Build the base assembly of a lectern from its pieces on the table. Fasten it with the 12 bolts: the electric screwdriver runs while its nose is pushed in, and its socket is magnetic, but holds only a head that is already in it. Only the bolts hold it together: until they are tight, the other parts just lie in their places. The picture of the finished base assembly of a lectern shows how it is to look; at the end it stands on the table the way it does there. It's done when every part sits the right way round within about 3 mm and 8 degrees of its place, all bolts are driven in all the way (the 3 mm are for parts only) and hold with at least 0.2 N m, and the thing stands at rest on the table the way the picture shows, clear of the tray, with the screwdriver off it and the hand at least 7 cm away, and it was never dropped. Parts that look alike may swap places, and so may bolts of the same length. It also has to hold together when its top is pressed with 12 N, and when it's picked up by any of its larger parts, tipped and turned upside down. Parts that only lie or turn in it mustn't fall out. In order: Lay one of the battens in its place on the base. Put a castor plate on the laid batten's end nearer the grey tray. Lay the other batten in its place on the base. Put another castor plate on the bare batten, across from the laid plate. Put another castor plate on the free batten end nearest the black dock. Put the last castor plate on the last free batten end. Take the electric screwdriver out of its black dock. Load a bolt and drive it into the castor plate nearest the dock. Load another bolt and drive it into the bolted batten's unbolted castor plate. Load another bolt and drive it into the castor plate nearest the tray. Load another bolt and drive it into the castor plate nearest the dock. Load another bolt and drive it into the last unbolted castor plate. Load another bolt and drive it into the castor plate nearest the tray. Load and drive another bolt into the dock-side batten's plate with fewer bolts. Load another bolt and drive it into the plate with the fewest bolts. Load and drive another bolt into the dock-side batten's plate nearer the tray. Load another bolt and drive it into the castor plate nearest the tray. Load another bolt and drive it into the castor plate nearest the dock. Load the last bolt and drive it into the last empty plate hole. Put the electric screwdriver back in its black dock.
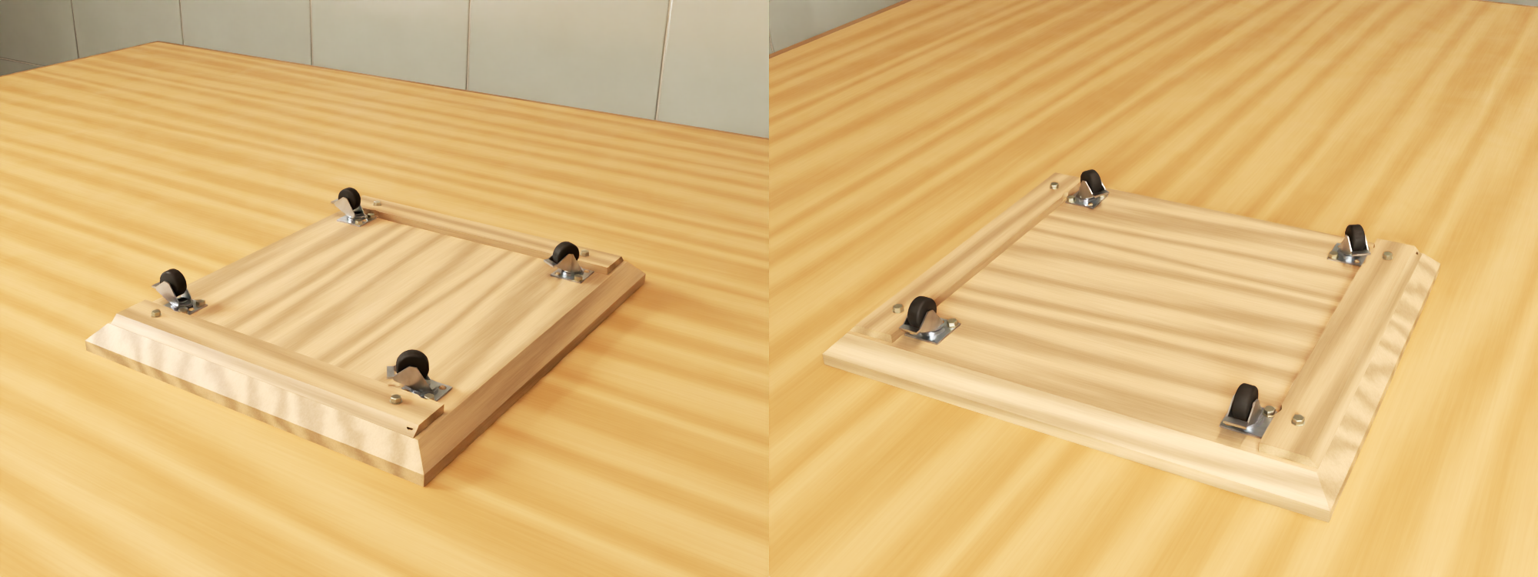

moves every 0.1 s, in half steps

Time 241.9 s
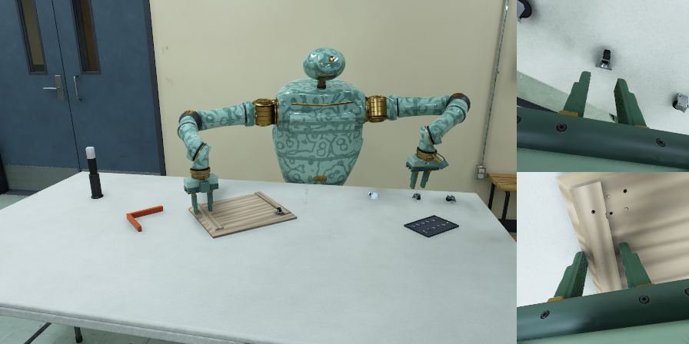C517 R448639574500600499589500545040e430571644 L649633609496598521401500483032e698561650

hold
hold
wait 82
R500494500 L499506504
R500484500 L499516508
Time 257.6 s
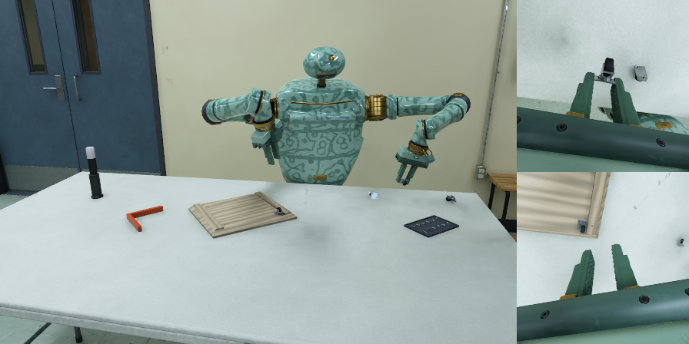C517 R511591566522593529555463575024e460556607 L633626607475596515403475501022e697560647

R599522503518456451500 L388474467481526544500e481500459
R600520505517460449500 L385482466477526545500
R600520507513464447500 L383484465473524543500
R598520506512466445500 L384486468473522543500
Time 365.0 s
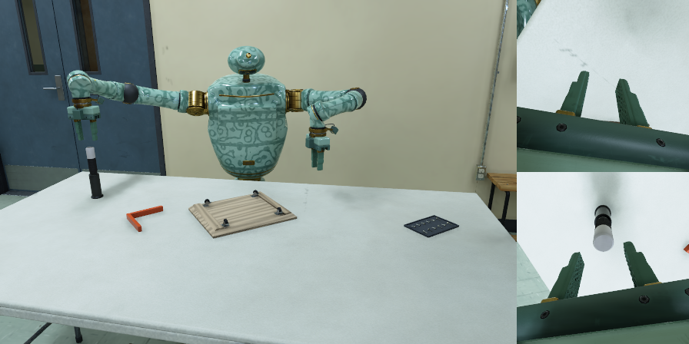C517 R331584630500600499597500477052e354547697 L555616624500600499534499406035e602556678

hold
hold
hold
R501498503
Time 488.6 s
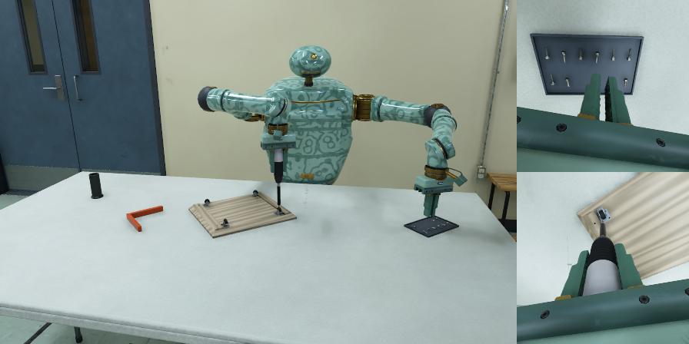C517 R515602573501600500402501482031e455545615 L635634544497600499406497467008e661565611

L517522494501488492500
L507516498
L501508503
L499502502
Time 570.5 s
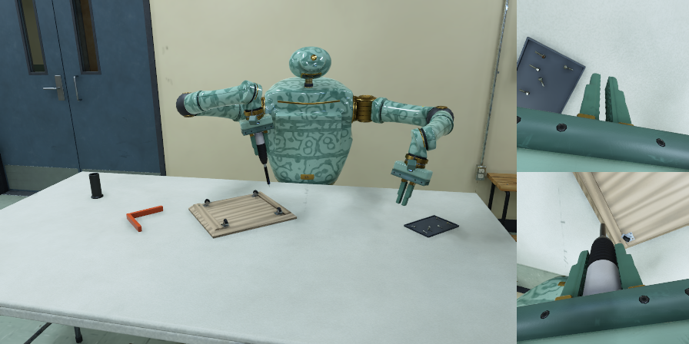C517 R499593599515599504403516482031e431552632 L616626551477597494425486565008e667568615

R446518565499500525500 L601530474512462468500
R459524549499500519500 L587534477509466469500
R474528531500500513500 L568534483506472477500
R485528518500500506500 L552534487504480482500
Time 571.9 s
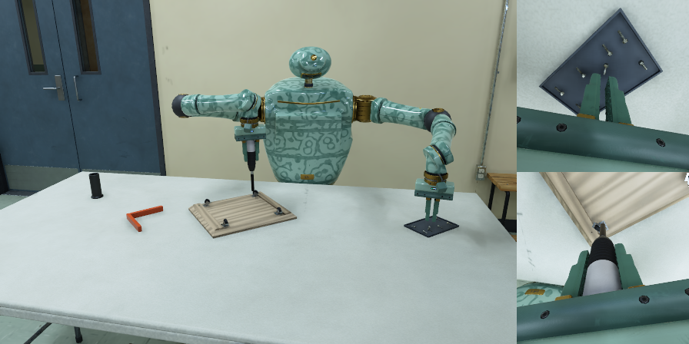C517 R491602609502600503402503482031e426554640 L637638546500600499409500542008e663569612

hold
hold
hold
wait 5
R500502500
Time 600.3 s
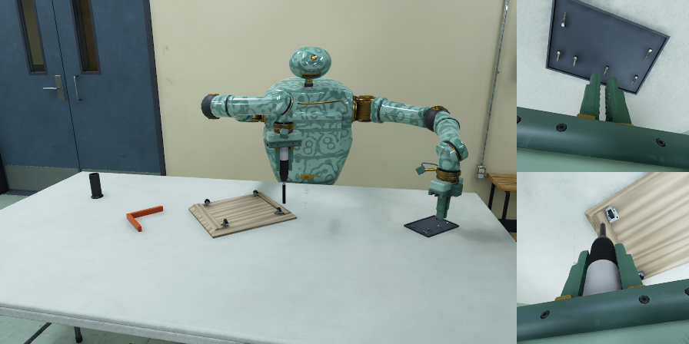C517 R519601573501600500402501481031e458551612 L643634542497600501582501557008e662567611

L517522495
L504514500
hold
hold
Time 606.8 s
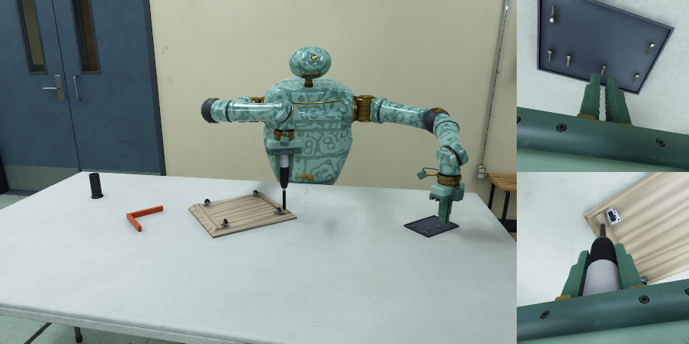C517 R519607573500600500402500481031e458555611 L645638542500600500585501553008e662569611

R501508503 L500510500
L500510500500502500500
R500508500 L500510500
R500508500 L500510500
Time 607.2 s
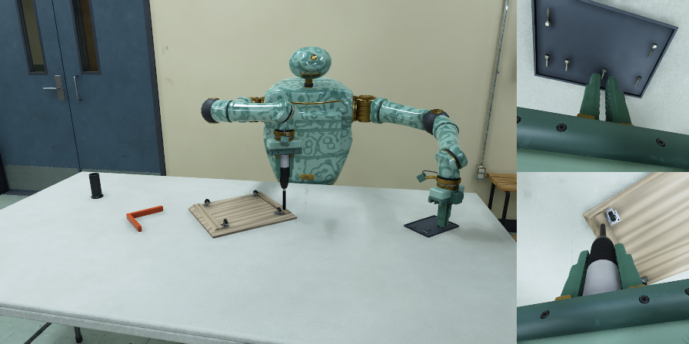C517 R519607573500600500402500481031e458555611 L645641542500600500586501551008e661570611

R499510502 L498510499
L498508499
L500506500
L499504502
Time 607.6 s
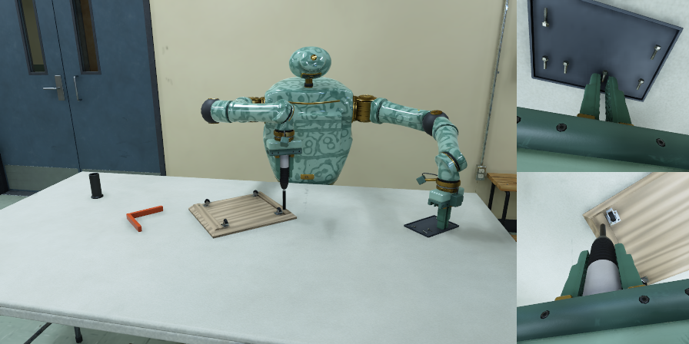C517 R519608573500600500402500481031e458555611 L645643541500600500586501551008e661571610

L499504502
R500510500 L500504500
L502504501
L500500500
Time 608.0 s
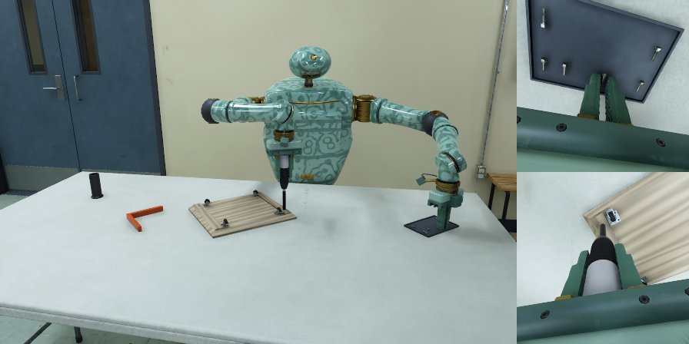C517 R519608573500600500402500481031e458555611 L645643542500600499586501551008e661571610

hold
hold
hold
hold
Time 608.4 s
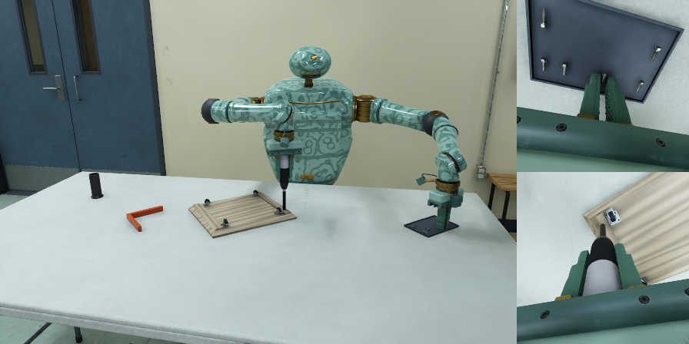C517 R519608573500600500402500481031e458555611 L645643542500600500586501551008e661571610

hold
hold
hold
L502500501
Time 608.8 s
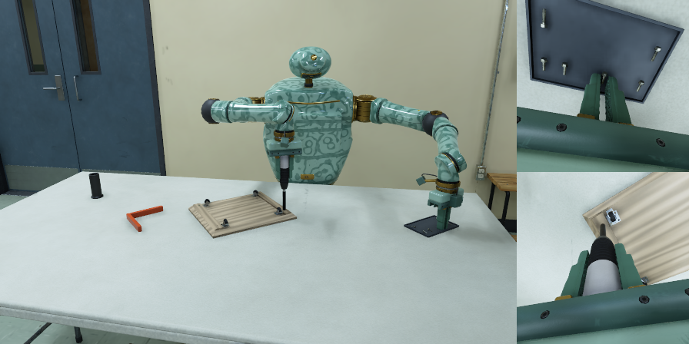C517 R519608573500600500402500481031e458555611 L645643542500600500586501551008e661571610

R499510502 L502500501500500500491
hold
hold
hold
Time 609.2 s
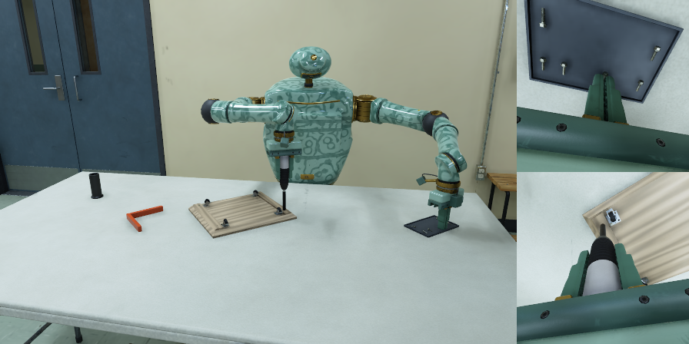C517 R519608573500600500402500481031e458555611 L645643542500600500586501551001e661571610

hold
hold
R500510500
hold
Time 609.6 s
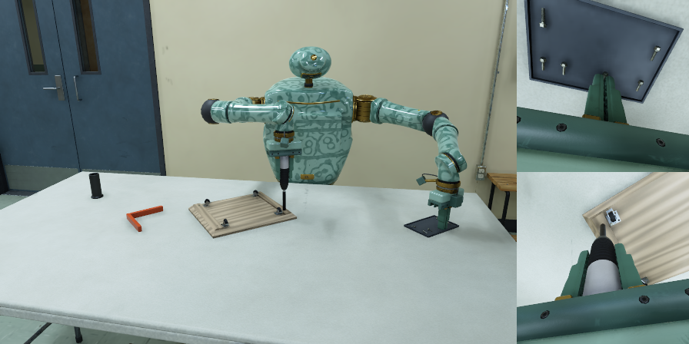C517 R519608573500600500402500481031e458556611 L645643542500600500586501551001e661571610

hold
hold
hold
hold
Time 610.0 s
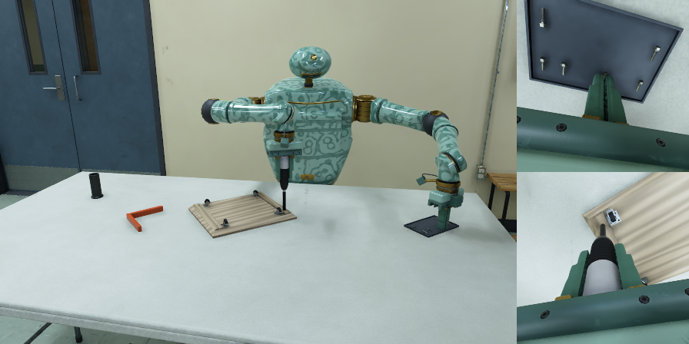C517 R519608573500600500402500481031e458556611 L645643542500600500586501551001e661571610

hold
hold
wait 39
R499504502
R500472500 L500494500
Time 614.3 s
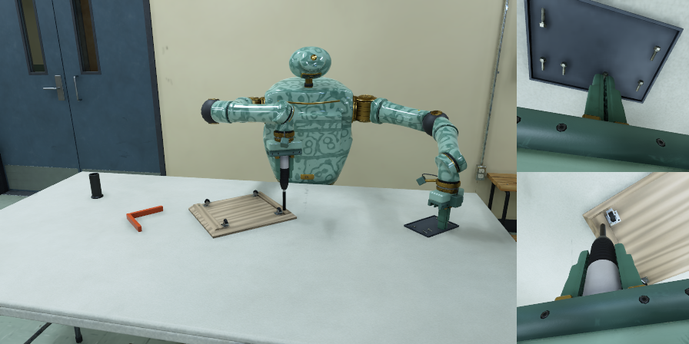C517 R519608573500600500402500481031e458555611 L645643542500600500586500551001e661571610

R500436500 L498486499
R502432501 L492476504501498503500
R506450502499500497500 L484468509502494505500
R515468501497500490500 L468458512505490510500
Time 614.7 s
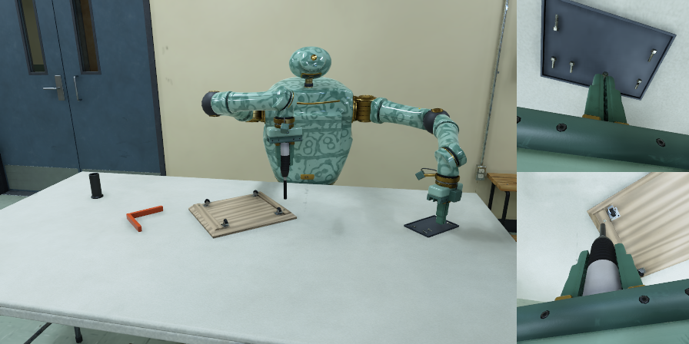C517 R520596573502600500402502481031e459549612 L642638542497600501585502553001e661569611

R524472498494502483500 L450452514508486514500
R538472501491500473500 L430452521510480519500
R549472501487500465500 L413456528514476525500
R559478501484500458500 L402468534517472528500
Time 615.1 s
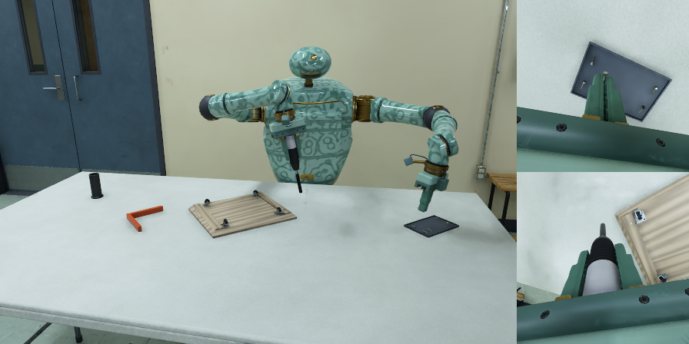C517 R529591573523597492404521480031e456552612 L626628547481598507574509566001e661566611

R566484499481500453500 L394478538520470531500
R565488496483500453500 L387488539522470532500
R561490497486500458500 L385492539523472530500
R554496499487500465500 L386492537524472528500
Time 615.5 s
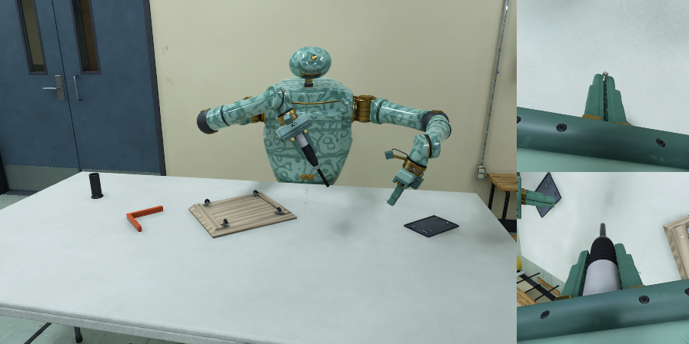C517 R543588572552583482415548477031e453565613 L602626554459590515556512582001e660570610

R545502500489500472500 L387488535526472529500
R530506498494500483500 L395486531526474527500
R520508497496500492500 L402486528523478524500
R511506498499500497500 L421488522518482520500
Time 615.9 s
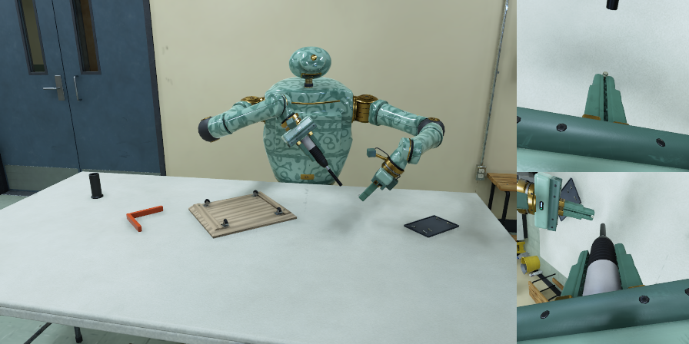C517 R549590571561577479421556475031e454572612 L581623560440577521539505592001e656577607

R506504500 L440488518516486514500
L462490511511492510500
L478494507504496506500
L492498504
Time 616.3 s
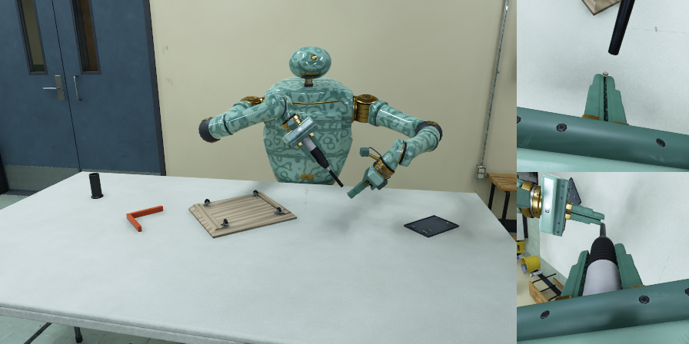C517 R549591571561576479421556475031e454573612 L573621562434572523533501594001e654580607

hold
hold
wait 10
R502498501
R505500498
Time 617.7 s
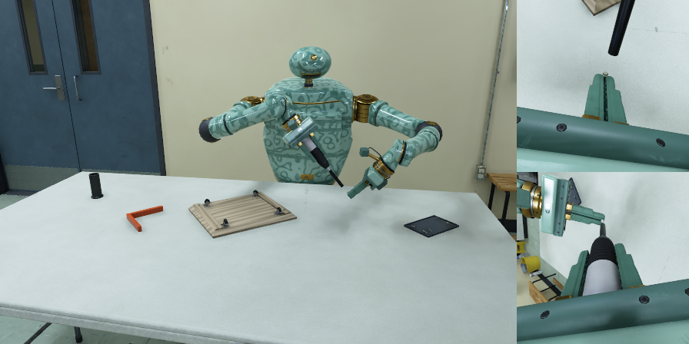C517 R550591571561576479421556475031e455573612 L573621562434572522533501594001e654580607

R508502496
R507504498
R506506500
R506506500
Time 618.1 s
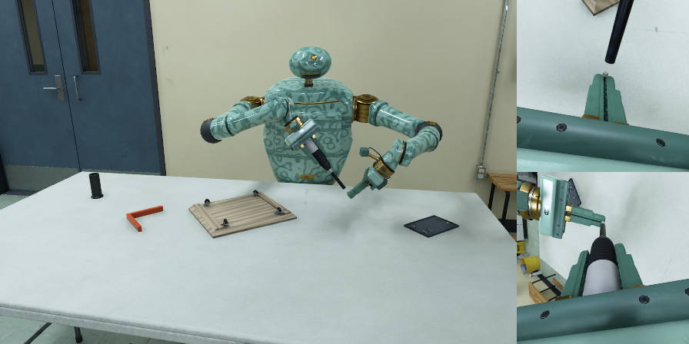C517 R551592570561576479421556475031e456573612 L573621562434572522533501594001e654580607

R506506500
R506506500
R506506500
R504504500
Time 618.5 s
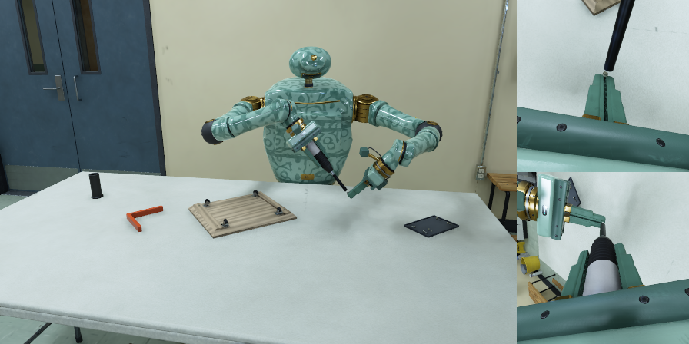C517 R553594570561576479421556475031e457574611 L574621562434572522533501594001e654580607

R504502500
R504502500
R504502500
R504500501
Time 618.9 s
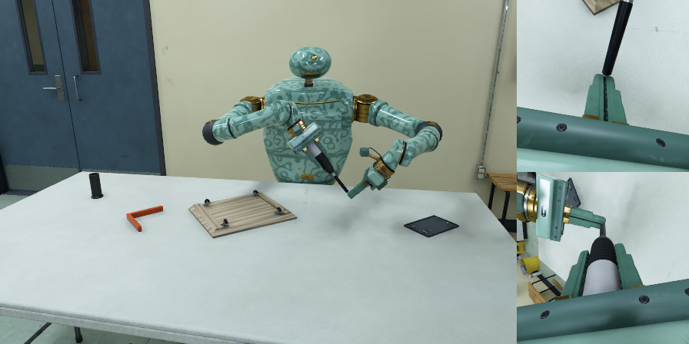C517 R553595569561576479421556475031e458575611 L574622562434572522533501594001e654580607

R504500501 L499496502502500501500
R499496502 L499496502500500500500
hold
L499498502
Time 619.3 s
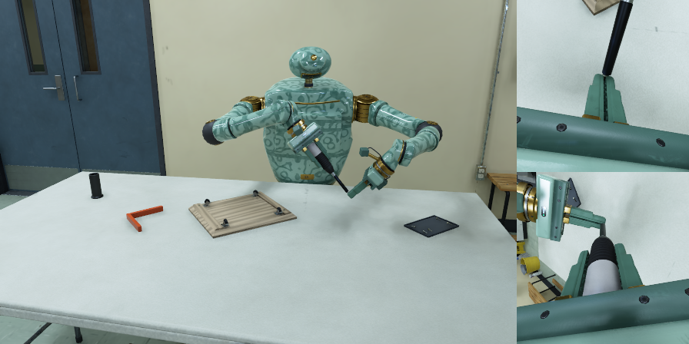C517 R553595570561576479421556475031e458575611 L574621562435572522533501594001e654580607

R501498503
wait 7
R499498502
R499500502
R498500499
hold
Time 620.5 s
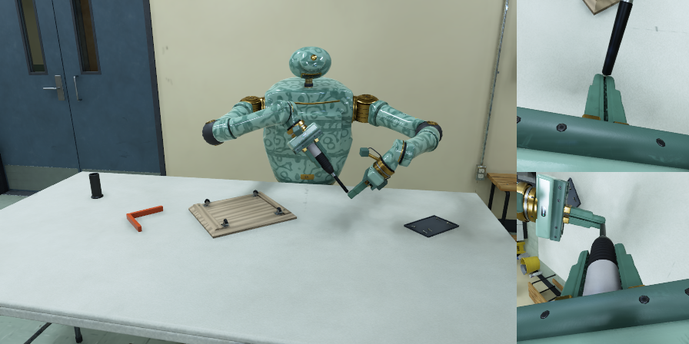C517 R553595569561576479421556475031e458575611 L574622562435572522533501594001e654580607

hold
hold
R501498503
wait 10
R502500501
R504502500
R506506500
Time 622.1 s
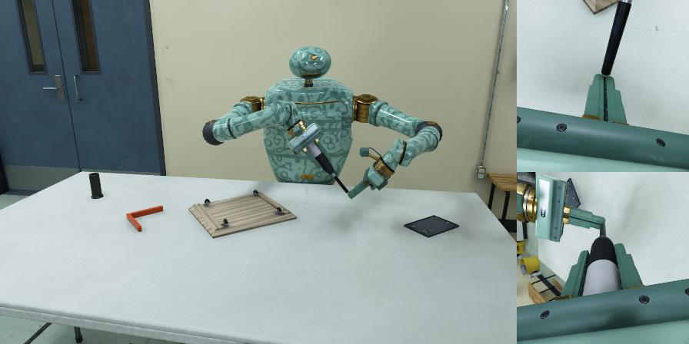C517 R554595569561577479421556475031e458575611 L574622562435573522533501594001e654580607

R506506500
R506508500
R506508500
R506508500
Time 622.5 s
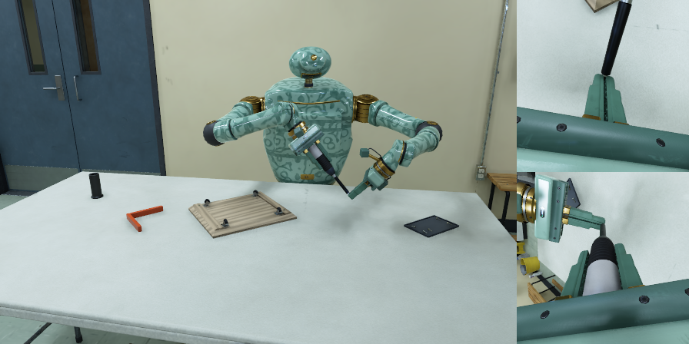C517 R554596569561576479421556475031e459576611 L574622562435573522533501594001e654580607

R506506500
R506506500
hold
hold
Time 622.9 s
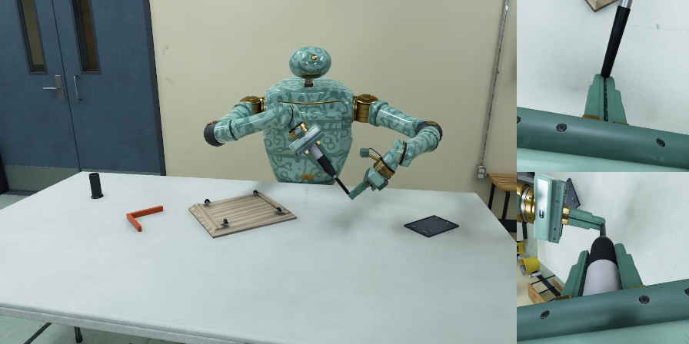C517 R555597569561576479421556475031e459576610 L574622562435573522533501594001e654580607

hold
hold
hold
hold
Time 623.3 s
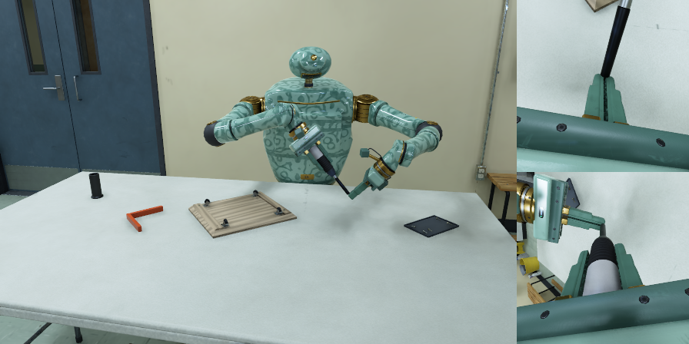C517 R555597569561577479421556475031e459576610 L574622561435573522533501594001e654580607

hold
hold
hold
hold
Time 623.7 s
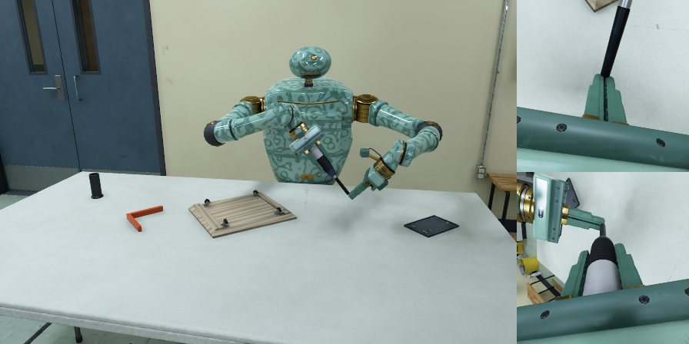C517 R555597569561577479421556475031e459576610 L574622562435573522533501594001e654580607

hold
R502500501
R501498503 L494494504501500503515
R499496502 L494494504499500502511
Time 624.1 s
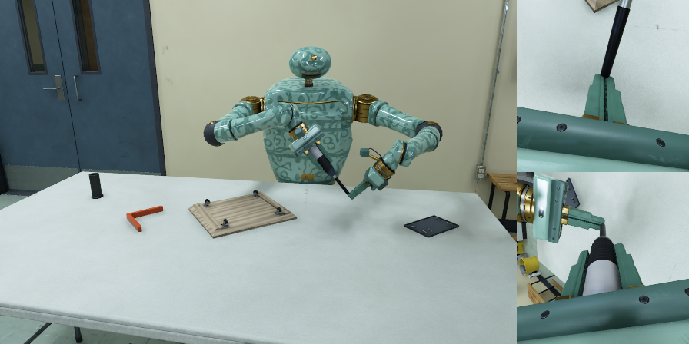C517 R554597569561577479421556475031e459576610 L574622562435573522533501594003e654580607

R499496502
R499494502499500497500
hold
R499496502
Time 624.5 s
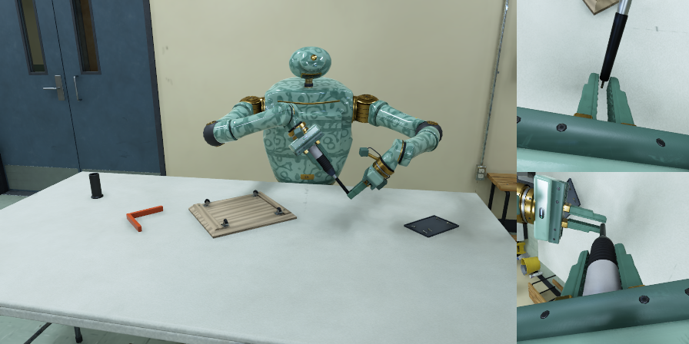C517 R554597569561576479421556475031e458576611 L573622562435573522533501594012e654580607

hold
hold
hold
hold
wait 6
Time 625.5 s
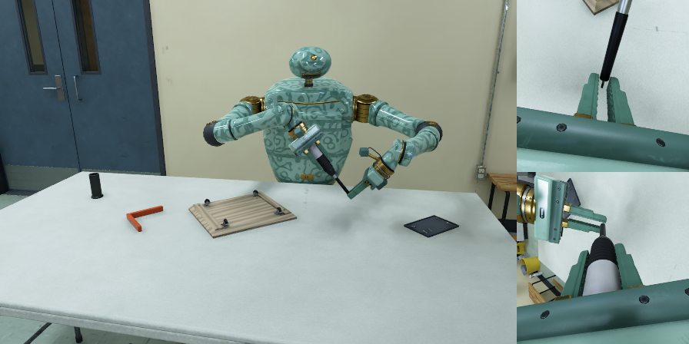C517 R554597569561576479421556475031e459576611 L574622562435572522533501594012e654580607

hold
hold
hold
hold
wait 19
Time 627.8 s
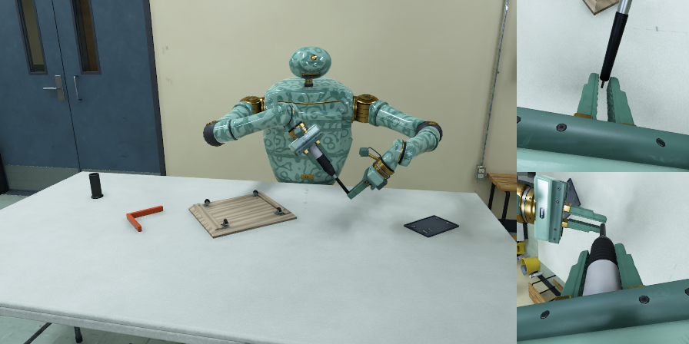C517 R554597569561576479421556475031e459576611 L574622562435572522533501594012e654580607

hold
hold
R499494502 L503496499
R495490502 L507492498
R486486503 L517486495500502500500
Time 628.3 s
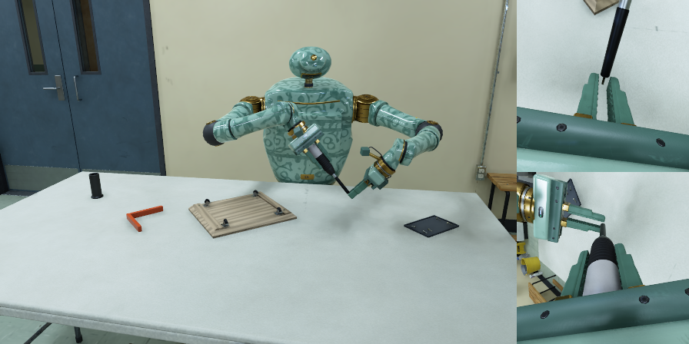C517 R554596569561576479421556475031e458576611 L574621561435572522533501594012e654580607

R473484503501500503500 L529484491497504497500
R456482499504500508500 L543486482490508492500
R439480492504500512500 L558492475485512488500
R422482486505500515500 L576500468479518482500
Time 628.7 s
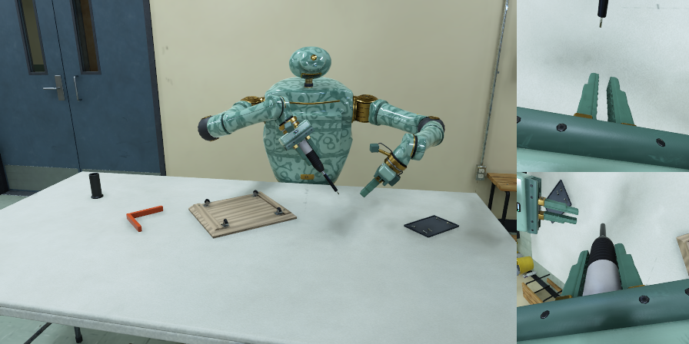C517 R543592568556580481418552476031e454571613 L585619557441578520540506591012e656575607

R407486480506500517500 L591510461473524475500
R398490477507500522500 L600520456471530470497
R390494474508500524500 L603528453470534465506
R389496472508500524500 L607530452471536464500
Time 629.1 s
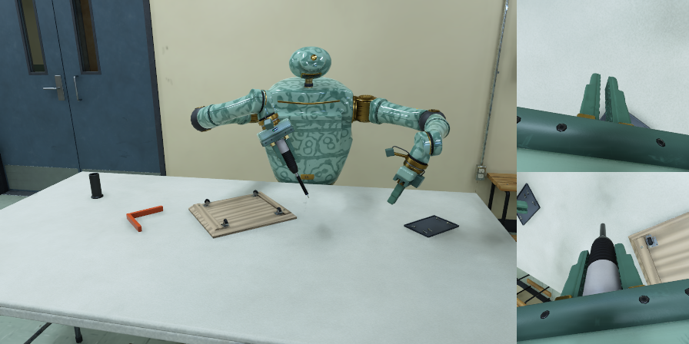C517 R521591562543589486411539478031e447563616 L607623547464593513562513578008e656569607

R389496472508500524500 L609530453473536462500
R389496472508502524500 L603532457475536463500
R388496469510502525500 L589538461478532466500
R384498468510500525500 L574540468484526473500
